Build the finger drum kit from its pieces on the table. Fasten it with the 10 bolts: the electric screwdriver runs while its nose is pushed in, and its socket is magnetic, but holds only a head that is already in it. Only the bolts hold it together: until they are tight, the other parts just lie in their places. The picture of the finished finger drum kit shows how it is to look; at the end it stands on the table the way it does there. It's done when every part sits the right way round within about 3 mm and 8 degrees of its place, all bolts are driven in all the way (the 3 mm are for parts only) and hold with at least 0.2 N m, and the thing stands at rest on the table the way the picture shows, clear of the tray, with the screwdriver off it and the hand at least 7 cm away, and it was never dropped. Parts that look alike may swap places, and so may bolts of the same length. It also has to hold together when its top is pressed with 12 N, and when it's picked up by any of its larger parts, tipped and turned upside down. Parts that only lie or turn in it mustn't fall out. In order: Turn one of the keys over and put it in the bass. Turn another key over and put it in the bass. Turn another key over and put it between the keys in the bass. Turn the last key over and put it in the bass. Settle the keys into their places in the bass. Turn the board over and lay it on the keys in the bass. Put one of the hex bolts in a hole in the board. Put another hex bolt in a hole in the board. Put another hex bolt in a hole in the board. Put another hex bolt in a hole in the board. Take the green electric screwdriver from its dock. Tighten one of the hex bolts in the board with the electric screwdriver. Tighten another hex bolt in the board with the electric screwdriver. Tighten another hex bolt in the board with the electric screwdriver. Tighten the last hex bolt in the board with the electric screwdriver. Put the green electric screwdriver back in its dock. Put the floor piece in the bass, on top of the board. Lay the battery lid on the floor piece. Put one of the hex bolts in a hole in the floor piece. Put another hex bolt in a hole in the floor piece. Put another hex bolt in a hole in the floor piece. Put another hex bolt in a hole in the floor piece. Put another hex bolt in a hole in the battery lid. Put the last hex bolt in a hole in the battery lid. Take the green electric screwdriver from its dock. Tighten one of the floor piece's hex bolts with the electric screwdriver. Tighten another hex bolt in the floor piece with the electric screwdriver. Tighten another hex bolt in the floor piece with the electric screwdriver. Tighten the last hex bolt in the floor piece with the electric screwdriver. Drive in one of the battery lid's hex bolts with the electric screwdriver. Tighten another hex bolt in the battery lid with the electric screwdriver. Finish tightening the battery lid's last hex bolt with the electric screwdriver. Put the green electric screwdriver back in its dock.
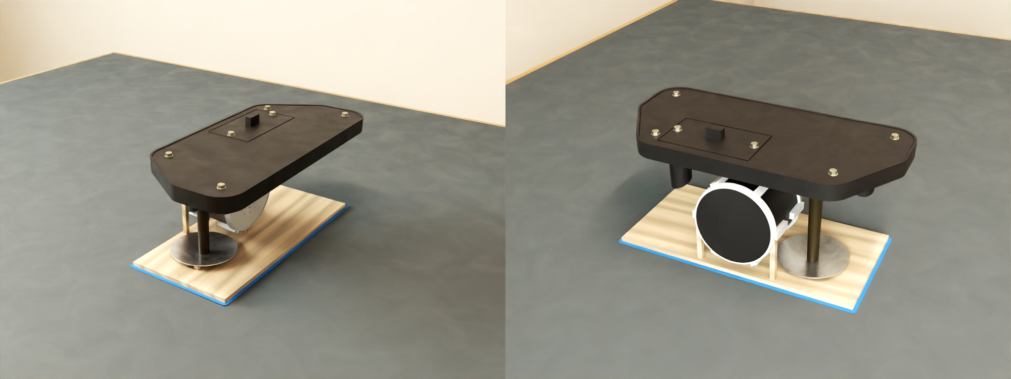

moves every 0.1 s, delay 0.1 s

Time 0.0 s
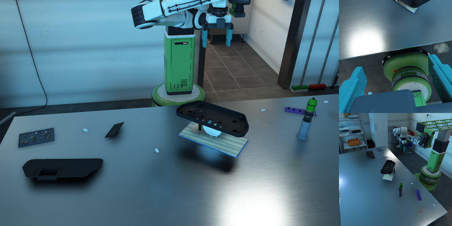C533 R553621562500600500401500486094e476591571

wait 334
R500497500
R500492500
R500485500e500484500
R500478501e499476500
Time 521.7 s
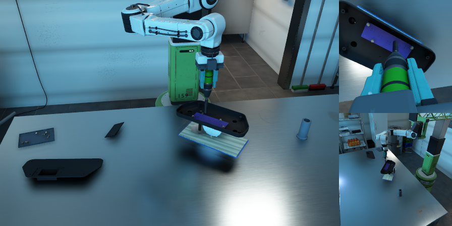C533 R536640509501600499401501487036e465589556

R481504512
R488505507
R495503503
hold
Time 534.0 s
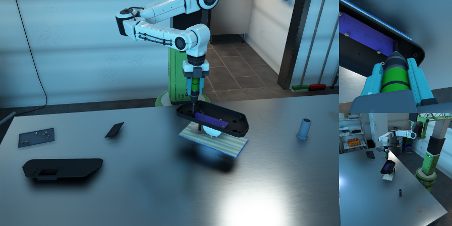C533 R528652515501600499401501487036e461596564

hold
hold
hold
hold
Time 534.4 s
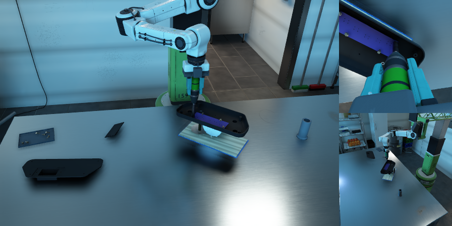C533 R528652515501600499401501487036e461596564

hold
hold
hold
hold
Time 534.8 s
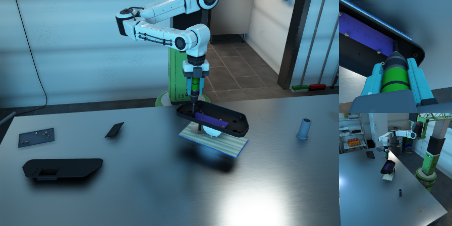C533 R528652515501600499401501487036e461596564

hold
hold
hold
hold
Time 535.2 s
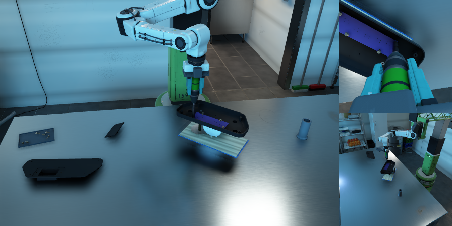C533 R528652515501600499401501487036e461596564

hold
hold
hold
hold
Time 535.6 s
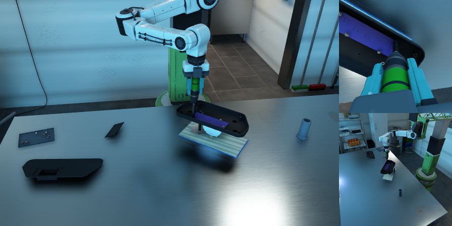C533 R528652515501600499401501487036e461596564

hold
hold
hold
hold
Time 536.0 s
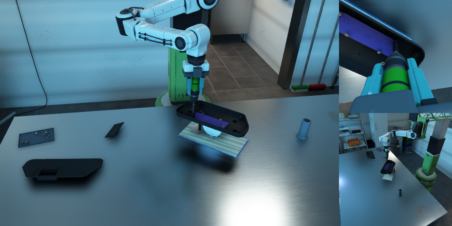C533 R528652515501600499401501487036e461596564

hold
hold
hold
hold
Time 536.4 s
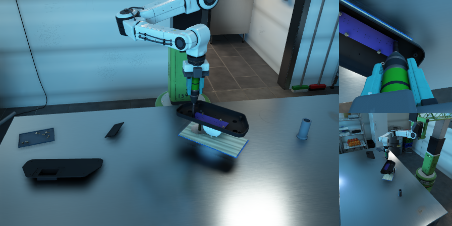C533 R528652515501600499401501487036e461596564

R500500500
R500495500
R502487499
R505480497
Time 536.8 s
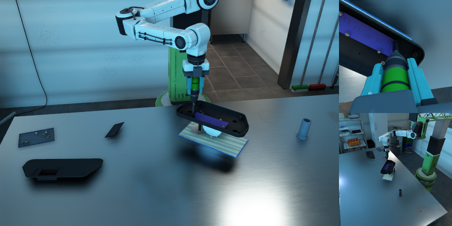C533 R529650515500600500401500487036e461595563

R513477491
R524481484
R533485478
R537488475
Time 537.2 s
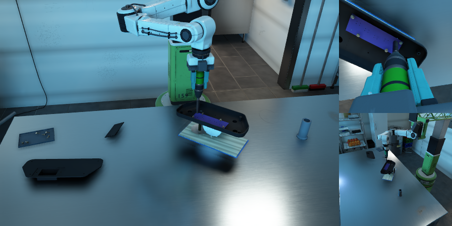C533 R538642509500600499401500487036e467590553

R537492475e531498463
R535496476
R530499479
R524501483
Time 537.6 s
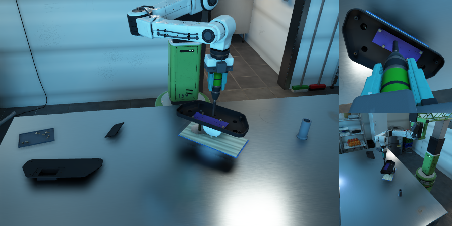C533 R552640498500600500401500487036e480589539

R517504488
R511505493
R506503497
hold
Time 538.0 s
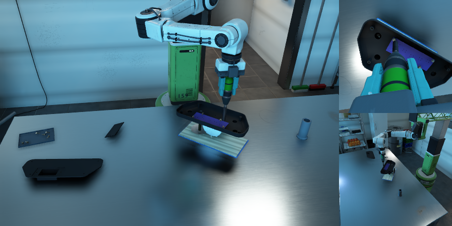C533 R557642495500600499401500487036e485589535

hold
hold
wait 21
R500501501
R500505502
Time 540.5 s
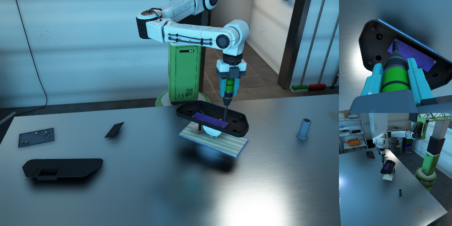C533 R558643495501600499401500487036e485590535

R499508503
R499509503501500500500
R499509503
R500508501
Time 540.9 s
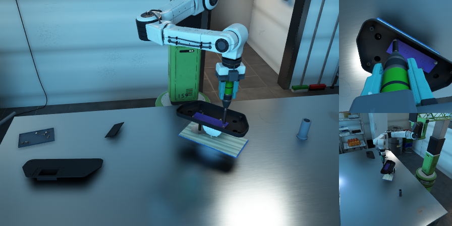C533 R557648496501600500401501487036e485592535

R500505501
hold
hold
R500499500
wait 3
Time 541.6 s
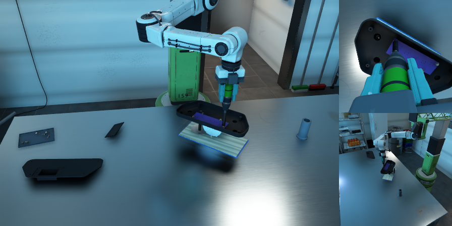C533 R557649496501600500401501487036e485593536

R500500500
R500501500
R500501500
R500501500
R500501500
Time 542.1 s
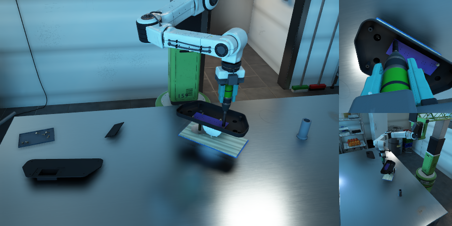C533 R557650496500600500401501487036e485593536

R500502500
R500502500
R500503500
R500504500
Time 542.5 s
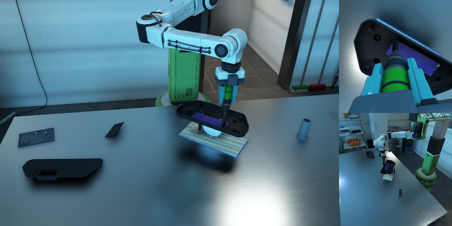C533 R557650496501600500401501487036e485594536

hold
R500503500
R500502500
hold
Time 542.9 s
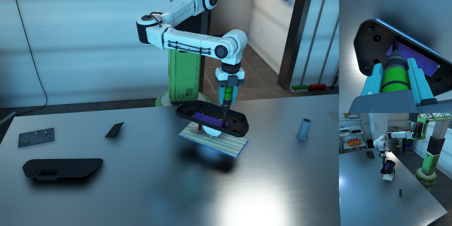C533 R557651496501600500401501487036e485594536

R500502500
hold
R500503500
hold
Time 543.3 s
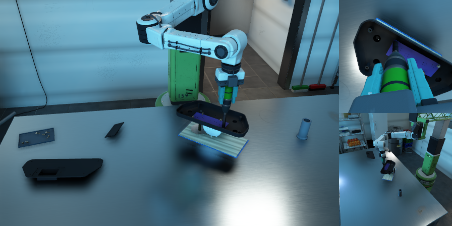C533 R557651496501600500401501487036e485594536

hold
R500503500
hold
hold
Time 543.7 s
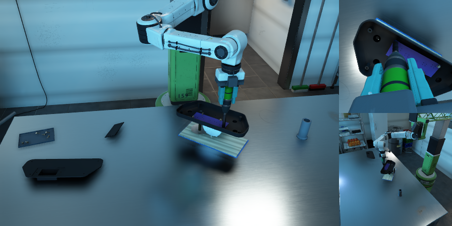C533 R558652496500600500401501487036e485594536

R500503500
hold
R500503500
R500504500
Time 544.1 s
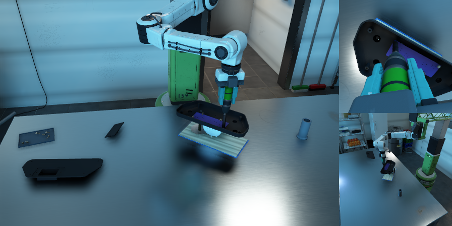C533 R558652496500600500401500487036e485594536

hold
hold
R500503501
R500504501
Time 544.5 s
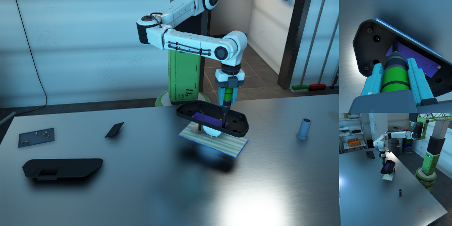C533 R558652496500600500401500486035e485594536

hold
hold
hold
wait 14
R500501500
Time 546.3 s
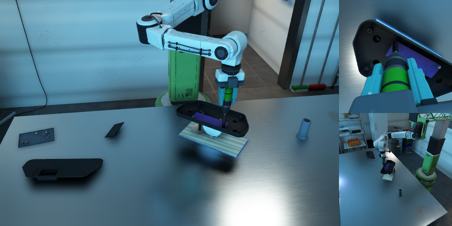C533 R558652496500600500401500487035e485594536

R500496500
R500489502
R499481506
R499473512e495490503
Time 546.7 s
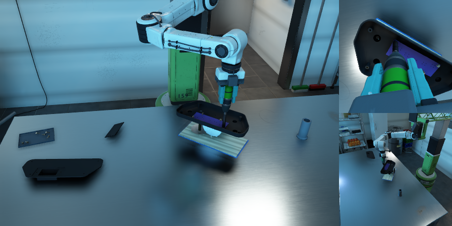C533 R557648497501600500401501487035e484592536

R499478520
R499487524
R498496519
R499499511
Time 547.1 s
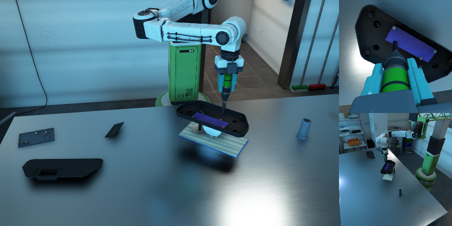C533 R557642505501600500401501487035e481590538

R500501505
hold
hold
hold
hold
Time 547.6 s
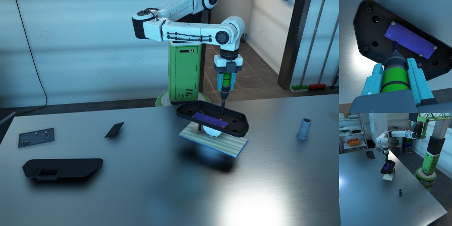C533 R557643506501600500401501487035e481591539

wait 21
R499500501
R499504502
R499508503499500500500
R499509503
R499509503
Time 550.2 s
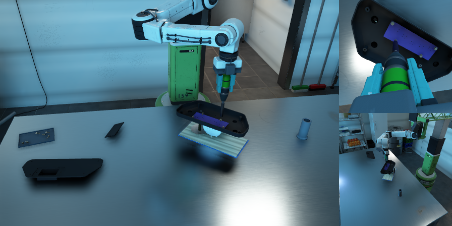C533 R556646507500600499401500487035e480592539

R499508501
R500506501
hold
hold
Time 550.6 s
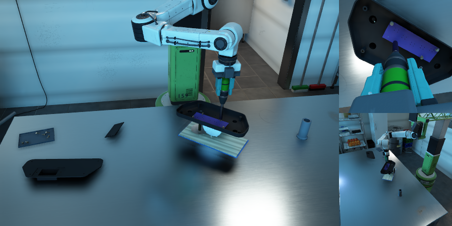C533 R556649508501600499401500487035e480594540

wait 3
R500499500
R500500500
R500501500
R500501500
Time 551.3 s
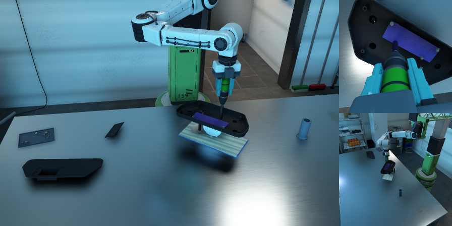C533 R556649507501600499401500487035e480594540

R500501501
R500502501
R500503501
R500504500
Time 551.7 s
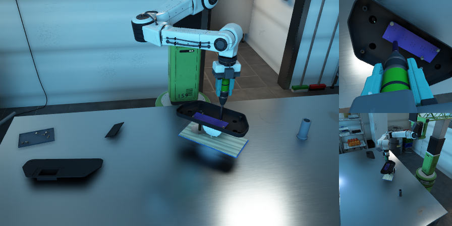C533 R556650508501600499401500487035e480594540

R500505500
hold
R500504501
hold
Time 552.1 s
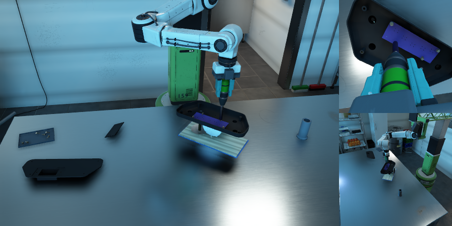C533 R556650508500600499401500487035e480594540

R500504500
hold
hold
R500503500
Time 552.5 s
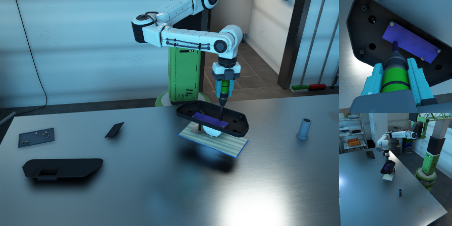C533 R556651508501600499401501487035e480595540

hold
hold
R500503500
hold
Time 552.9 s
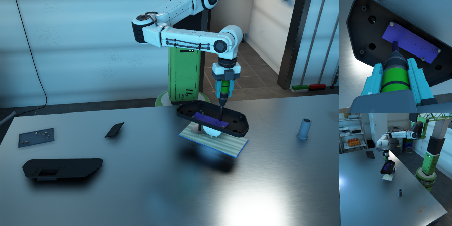C533 R556651508501600500401501487035e480595540

R500504500
hold
hold
R500503500
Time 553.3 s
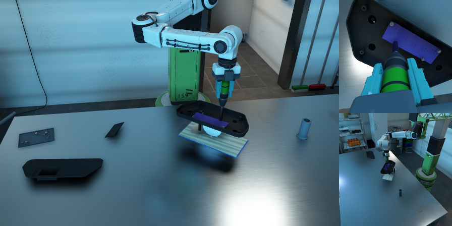C533 R556651508501600500401500487035e480595540

hold
R500504500
hold
R499504500
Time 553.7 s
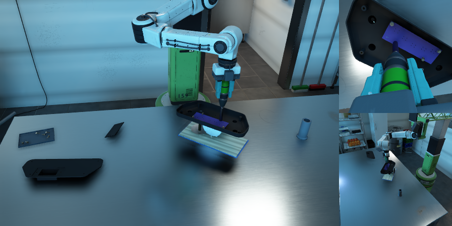C533 R556652508501600500401500487035e480595540

hold
R500504500
R500504500500500501500
hold
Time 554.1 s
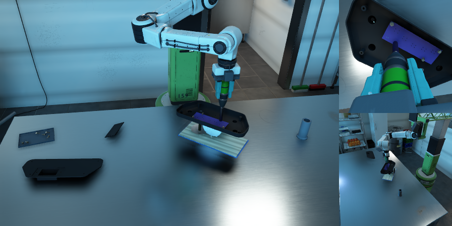C533 R556652508501600500401501487035e480595540

hold
hold
hold
hold
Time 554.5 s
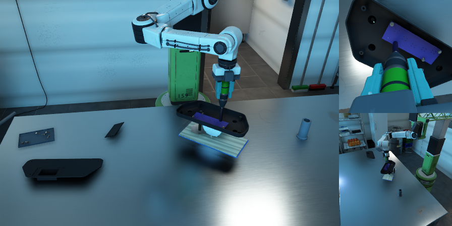C533 R556652508500600500401500486035e480595540

hold
hold
hold
hold
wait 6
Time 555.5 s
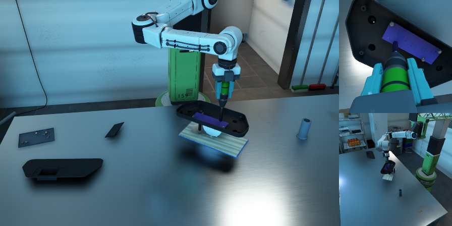C533 R556652508501600500401501487035e480595540

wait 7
R499501500
R499495500
R498488501
R493480504e495492503
R486475508
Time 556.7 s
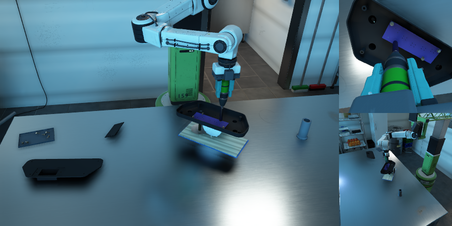C533 R556649508500600500401500487035e479593541

R475479515
R468485519
R469491519
R475497515
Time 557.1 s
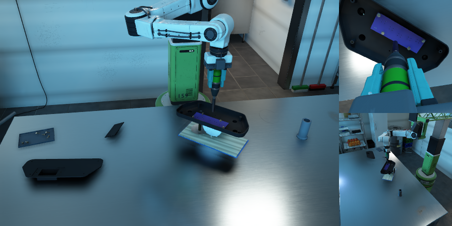C533 R545641514500600499401500487035e469590551

R484502510
R491503505
R497502502
R499500501
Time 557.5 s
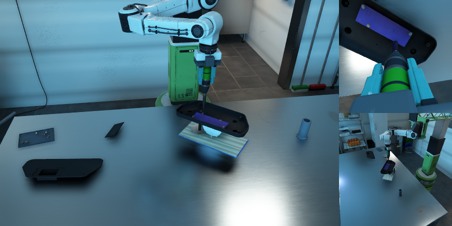C533 R539642518500600500401500487035e465590556

hold
hold
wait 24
R500503502
R500507503
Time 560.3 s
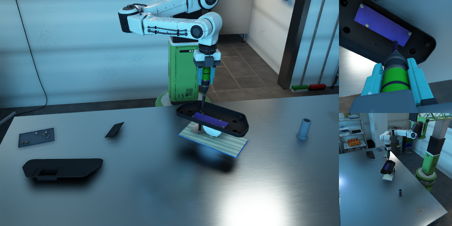C533 R539643518500600500401500487035e465591556

R500509504
R500509504
R501509502
R500508501
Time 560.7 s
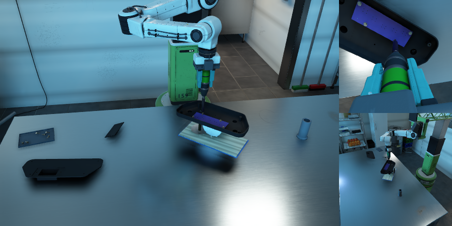C533 R539648519500600499401500487035e465593557

R500504500
hold
hold
hold
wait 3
